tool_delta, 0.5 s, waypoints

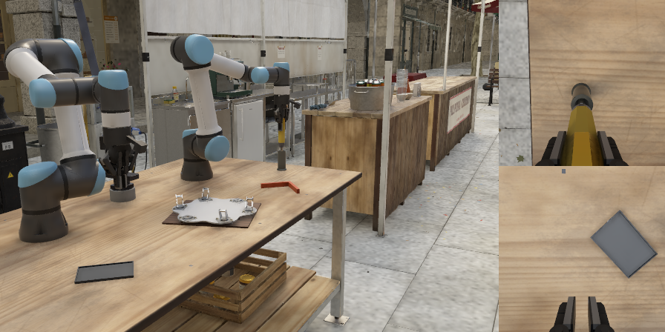R -364 344 1349, 0 100 0, -51 0 -86, 12. L 150 357 2398, 0 100 -2, -47 -2 -88, 29. Camera 576, 0 23 97, 100 2 0

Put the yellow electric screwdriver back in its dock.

L501499524500500500486
